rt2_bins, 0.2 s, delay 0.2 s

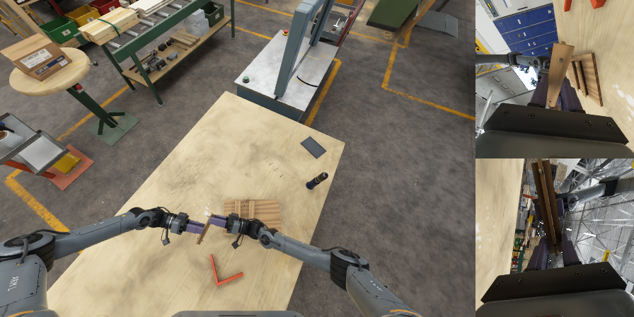R 290 116 157, 21 96 19, -47 -7 88, 28. L 250 167 141, -20 -96 -19, 46 8 -88, 28. Base. Head 0 64. Camera 222 0 930, 44 0 -90, 0 -100 0

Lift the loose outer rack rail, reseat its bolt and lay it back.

0 130 130 130 128 128 128 218 128 128 128 128 128 128 255 128 128 128 128 128
